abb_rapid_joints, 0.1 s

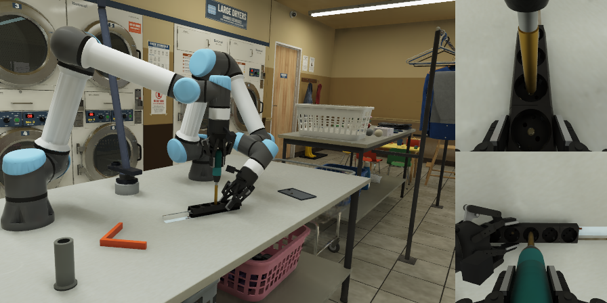R joints 39 19 90 108 89 58, 440 69 958, -1 0 -100, -31 -95 0, 32. L joints 1 20 128 131 47 66, 454 116 792, -22 -67 -70, -95 32 -1, 45. Camera 1199 -854 1196, -60 78 -17, 79 62 4
T_ROB_R: MoveAbsJ [39.4,18.6,90.2,108.3,89.4,57.8], vmax, fine, tool0;
T_ROB_R: g_MoveTo 32.0;
T_ROB_L: MoveAbsJ [1.1,20.1,127.6,130.7,47.4,65.7], vmax, fine, tool0;
T_ROB_L: g_MoveTo 45.2;

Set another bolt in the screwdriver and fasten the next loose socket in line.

T_ROB_R: MoveAbsJ [39.4,17.4,87.1,104.1,89.4,57.8], vmax, fine, tool0;
T_ROB_R: g_MoveTo 22.5;
T_ROB_L: MoveAbsJ [1.1,20.1,127.7,130.8,47.4,65.8], vmax, fine, tool0;
T_ROB_L: g_MoveTo 41.5;
